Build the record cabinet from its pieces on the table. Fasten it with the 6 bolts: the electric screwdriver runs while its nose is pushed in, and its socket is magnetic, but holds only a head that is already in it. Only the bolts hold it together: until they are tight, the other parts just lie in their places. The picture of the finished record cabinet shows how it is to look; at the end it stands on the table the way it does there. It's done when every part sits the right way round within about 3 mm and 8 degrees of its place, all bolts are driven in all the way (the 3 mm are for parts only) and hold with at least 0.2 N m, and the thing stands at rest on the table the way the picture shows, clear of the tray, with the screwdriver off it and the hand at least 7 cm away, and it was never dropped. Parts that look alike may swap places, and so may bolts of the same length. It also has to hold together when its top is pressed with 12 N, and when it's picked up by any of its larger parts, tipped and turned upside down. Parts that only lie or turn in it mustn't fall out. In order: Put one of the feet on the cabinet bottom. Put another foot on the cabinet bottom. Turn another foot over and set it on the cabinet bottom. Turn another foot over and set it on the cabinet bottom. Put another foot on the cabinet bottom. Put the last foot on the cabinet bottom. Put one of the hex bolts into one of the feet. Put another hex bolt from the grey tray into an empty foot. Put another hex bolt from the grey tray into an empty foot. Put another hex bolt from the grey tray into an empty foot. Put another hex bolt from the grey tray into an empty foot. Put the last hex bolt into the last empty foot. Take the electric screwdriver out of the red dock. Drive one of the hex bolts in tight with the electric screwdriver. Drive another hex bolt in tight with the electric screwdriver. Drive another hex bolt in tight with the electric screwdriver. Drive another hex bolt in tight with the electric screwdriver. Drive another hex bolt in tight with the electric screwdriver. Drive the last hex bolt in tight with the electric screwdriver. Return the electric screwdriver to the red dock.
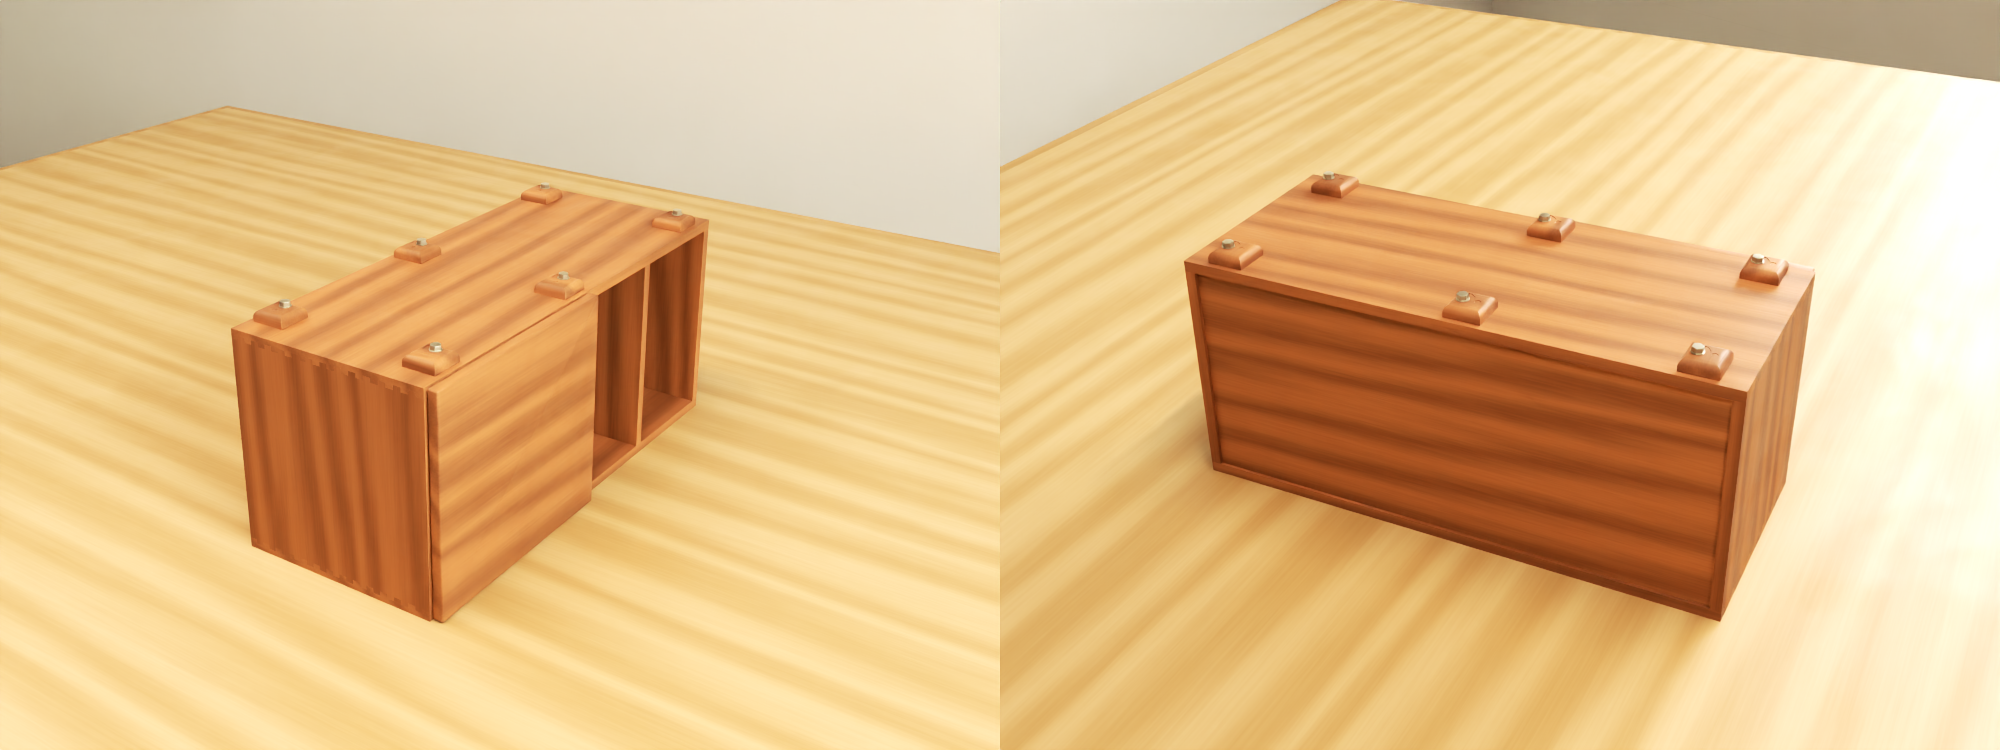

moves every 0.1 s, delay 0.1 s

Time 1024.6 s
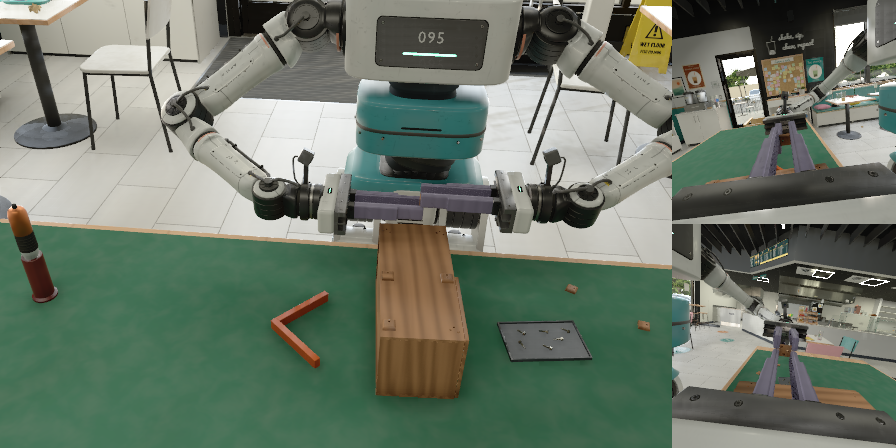C534 R542641471600501491491501400020e427630535 L540636471401500511511501599020e667620507

hold
hold
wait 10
R499500500 L502500499500500500490
R494500501 L505500499e503495501
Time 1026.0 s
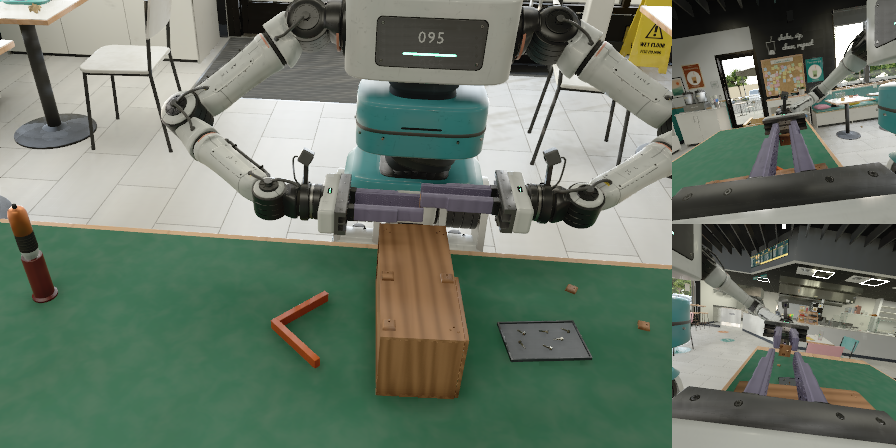C534 R542641471600501491491500400034e427630535 L541636471401500511511501599020e667620507

R488500501 L508500499498500499500
R481501502 L510501499493500497500
R475500503 L511502499487501495500
R468497503 L512503500479502492500
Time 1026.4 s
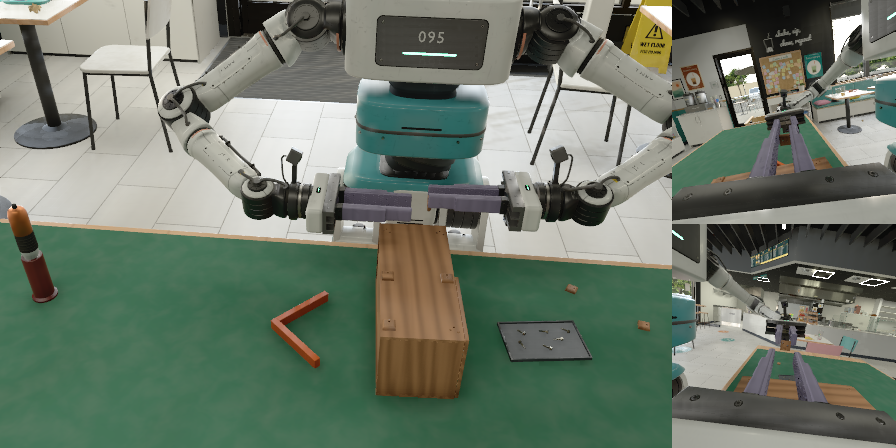C534 R535641472600501491491501400034e425628538 L544636471401504511511507599020e669617508

R462495504 L511505503472503490500
R457494504 L509508505469505488500
R455493504 L507510506468507487500
R454494504 L506510507467509487500
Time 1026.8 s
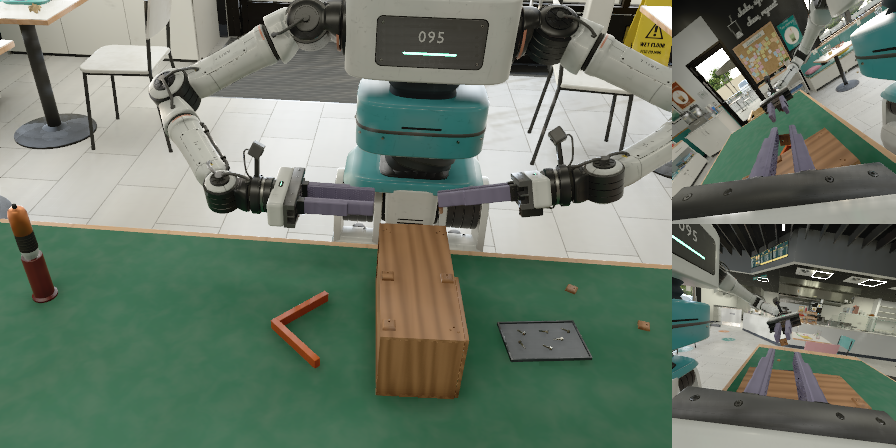C534 R518639473600501491491500400034e420622545 L549639472404525510521545587020e672610510

R456493504 L506510508468511487500
R459492504 L505512509469513486500e500483494
R464493503 L504512509469515486500
R472494503 L504511509470517486500
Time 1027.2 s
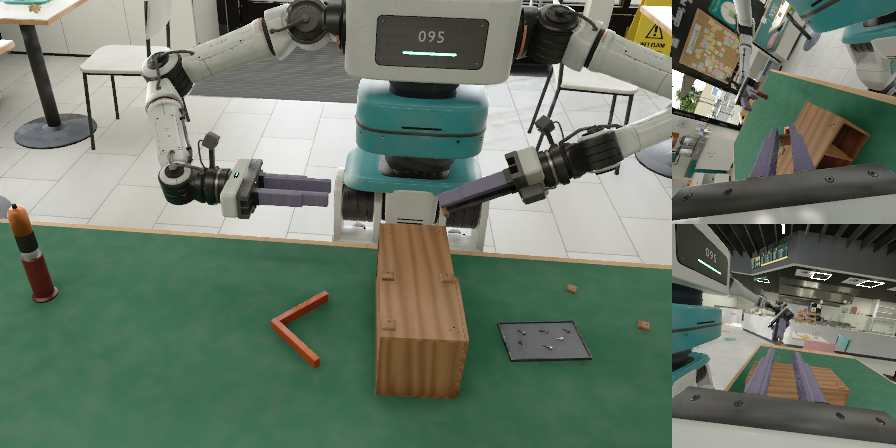C534 R499635475600501490490500400034e416614551 L551643475413549509546573551020e674604509

R479495503 L504511508472518486500
R484496502 L504511508474520486500
R489498501 L503511508475522486500
L503511508476523486500
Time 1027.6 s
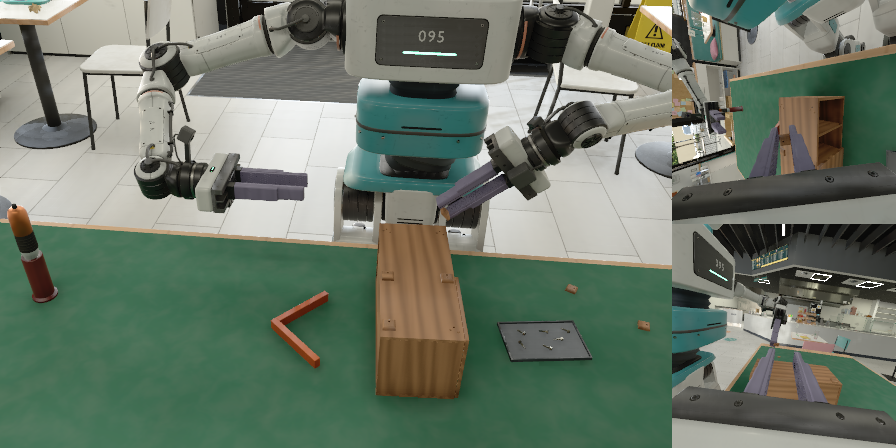C534 R490633476600501491491500400034e414610553 L552647479428569507569572502020e671600504

R499500500 L503510508477524486500e484490480
L504510507479526486500
L504511507480527486500
L503511507482528485500
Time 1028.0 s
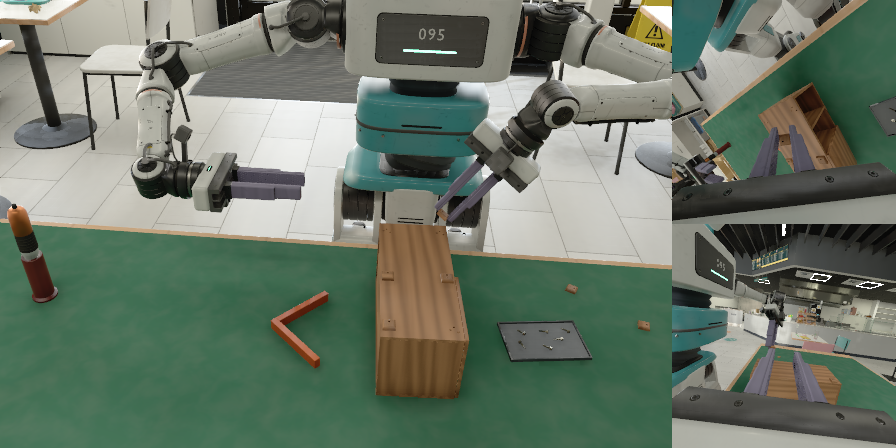C534 R489633476600501491491500400034e414610553 L553651482447585505573548452020e664596495

L503510507484529485500e471488475
L504510506486530485500
L504511506488530485500
L504511505490531484500
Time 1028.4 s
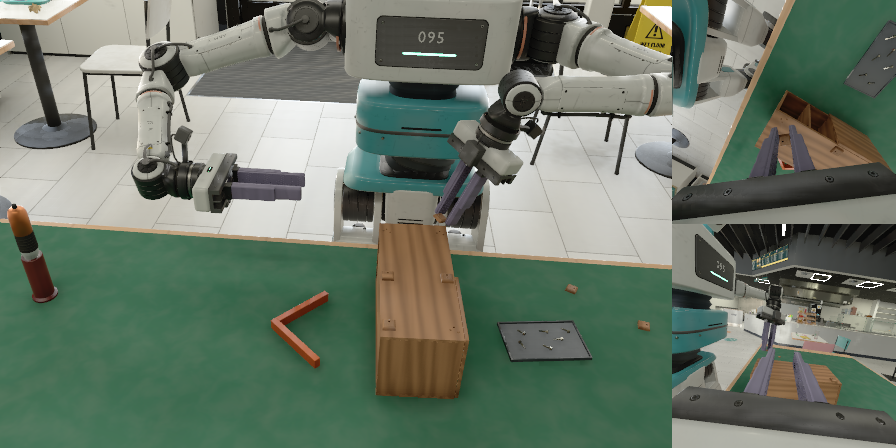C534 R489633476600501491491500400034e414610553 L554656486470595502550518416020e652592485

L504512505492531484500
L504511503494529486500
L504510502495525488500
L503508500497519491500e477493492
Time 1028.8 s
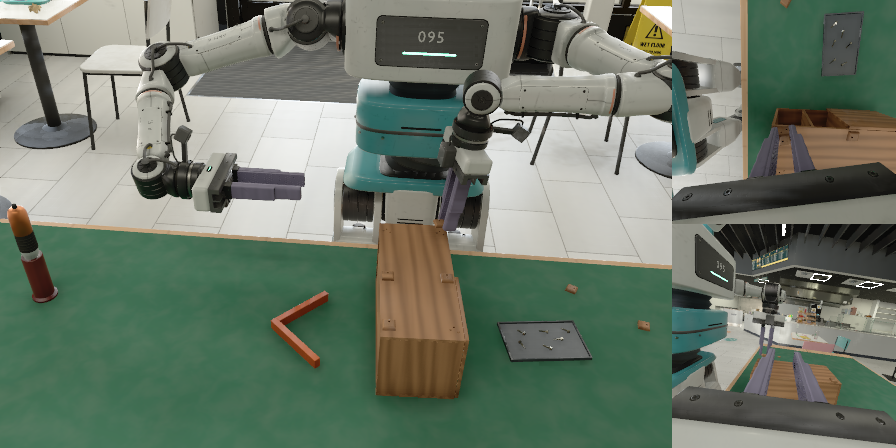C534 R489633476600501491491500400034e414610553 L556661488492600500510501400020e637589477

L502505500499512494500
L501503500
hold
hold
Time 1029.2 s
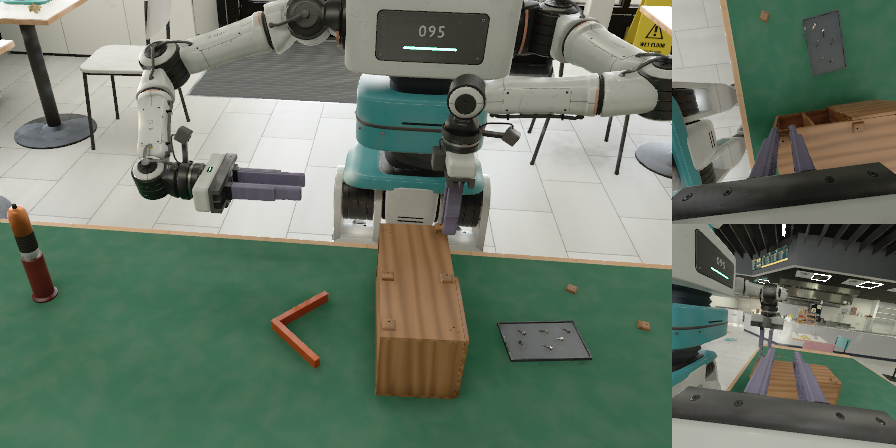C534 R490634476600501491491500400034e415609553 L556663488500600499494499400020e630587474

hold
hold
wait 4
L500503501
L500506501
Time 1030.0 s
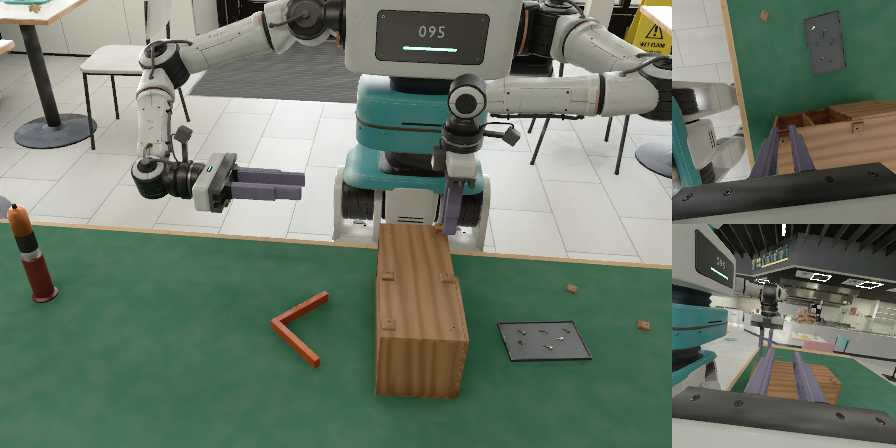C534 R490633476600501491491500400034e415609553 L556663488500600499495499400020e631587474

L500505501
L500503500
L500502501
L500502501
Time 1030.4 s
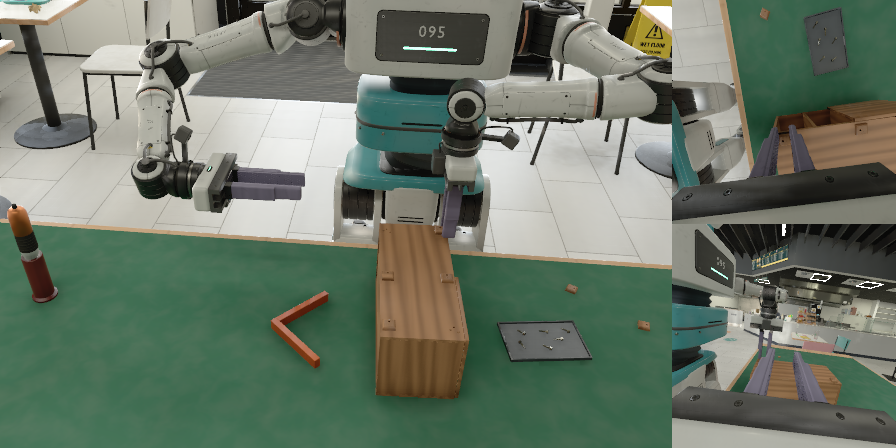C534 R490633476600501491491500400034e415609553 L556665488500600499495499400020e630588474

L499501500
L499501499
L500501499
hold
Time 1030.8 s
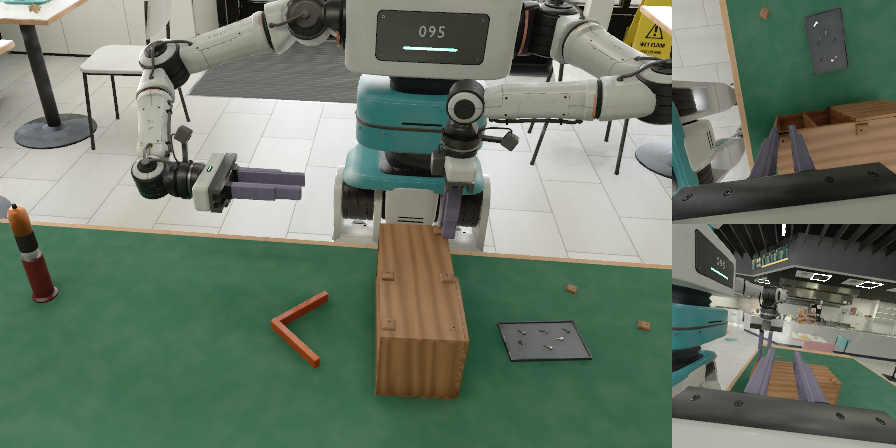C534 R490633476600501491491500400034e415609553 L556666488500600499495499400020e630588474

L501500499
L502500500
hold
L501500501
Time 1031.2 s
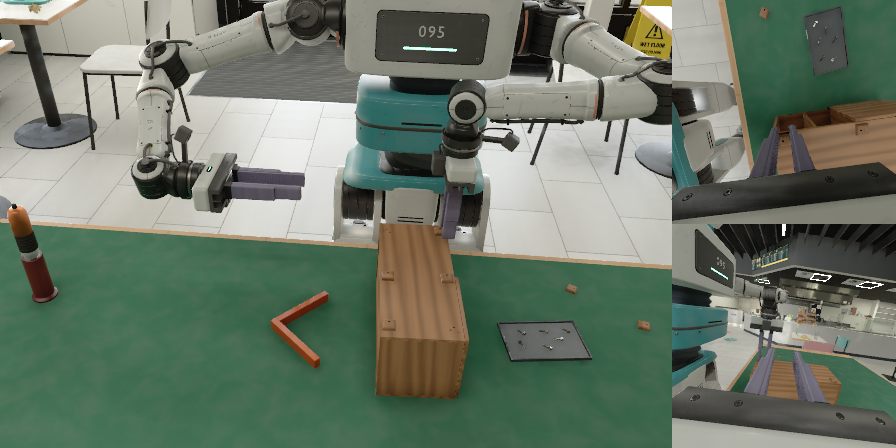C534 R489633476600501491491500400034e415609553 L556666488499600499495499400020e631589475

L500500502
L499500501
hold
L499501500
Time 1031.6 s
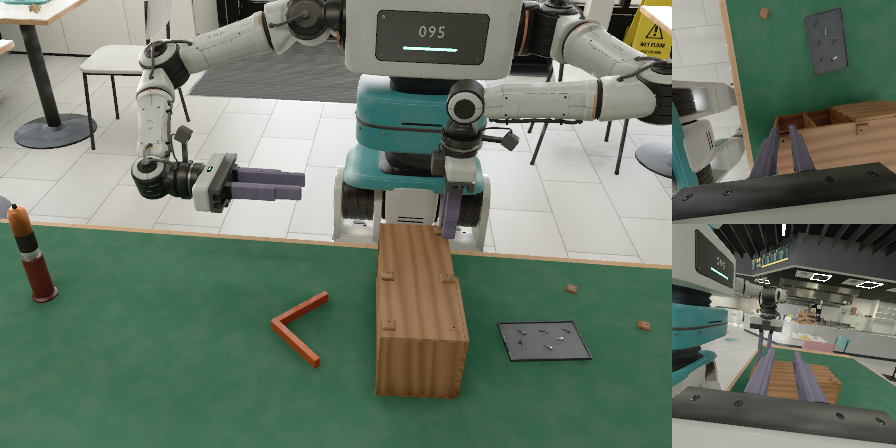C534 R490633476600501491491500400034e415609553 L556666488500600499495499400020e630588474

L499501499
L500501499
L500502500
hold
hold
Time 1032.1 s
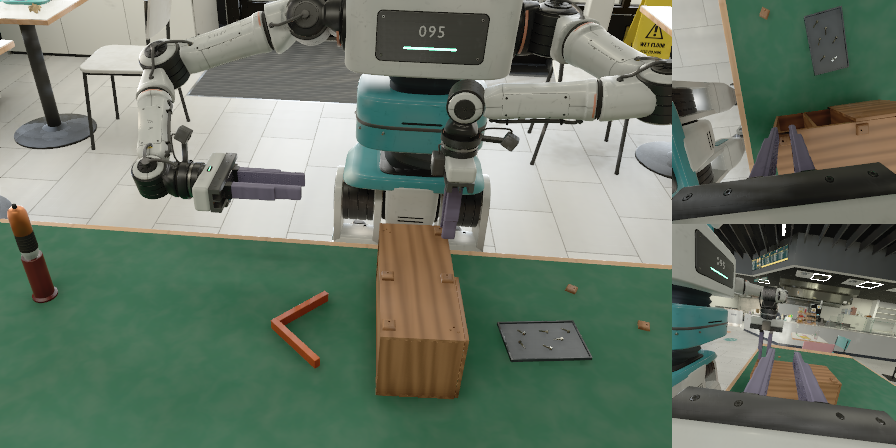C534 R490633476600501491491500400034e415609553 L556666488500600499495499400020e630589474

L500503500
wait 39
L500502500
L499501500500500500515
L499501500500500500510
hold
hold
hold
hold
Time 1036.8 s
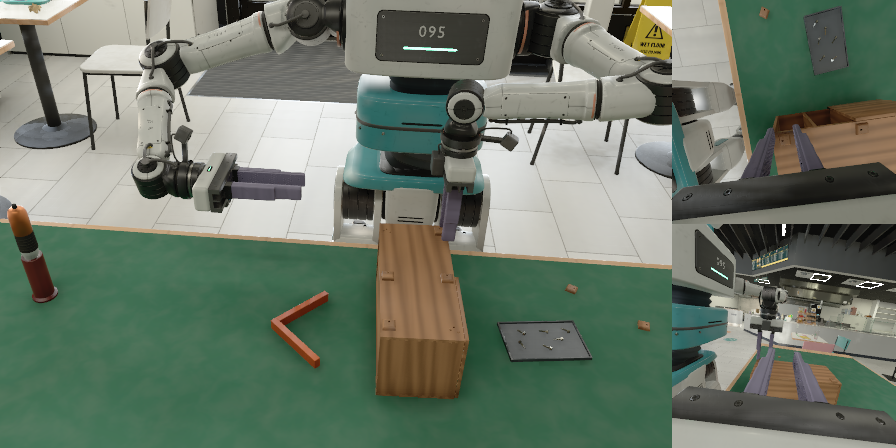C534 R490633476600501491491500400034e415609553 L556666488500600499495499400035e630589474

hold
L500497500
L501491500
L504484500500498500500
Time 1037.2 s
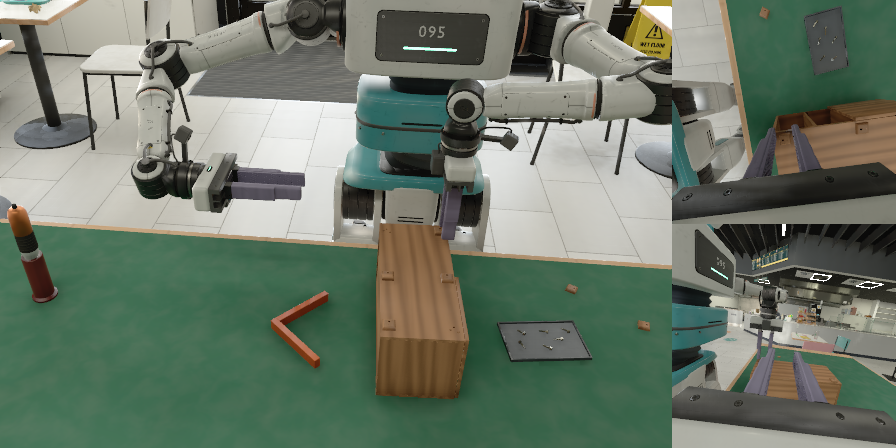C534 R489633476600501491491500400034e415609553 L556665488500600499495499400030e630588474

L509481500500496500510
L521485500500492500500
L535492500500489500500
L543502500500487500500
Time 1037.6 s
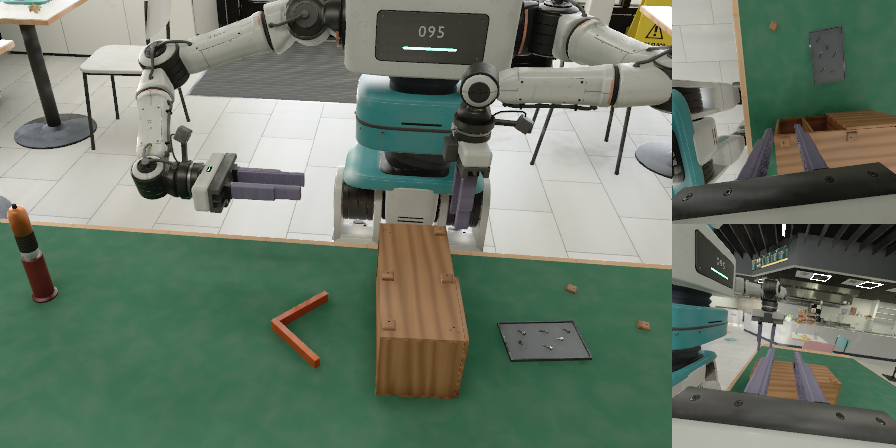C534 R489633476600501491491500400034e415609553 L563658488500600499504499400040e636585476

L546509499500485499500
L546514499500484499500
L545517499500485499500
L544518499500485500500
